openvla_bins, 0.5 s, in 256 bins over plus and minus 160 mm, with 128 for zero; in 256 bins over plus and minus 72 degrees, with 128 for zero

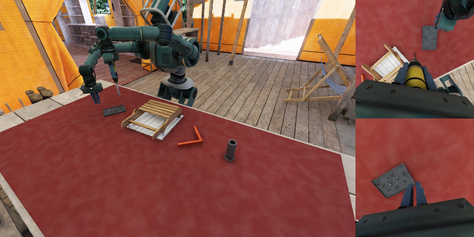R -539 -113 1067, 3 82 58, -98 13 -13, 9. L -365 -256 917, 2 82 57, -17 -56 81, 34. Base. Camera 598, -2 -82 -57

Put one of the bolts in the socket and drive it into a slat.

128 128 128 128 128 128 22 128 128 128 128 128 128 0 76 172 128
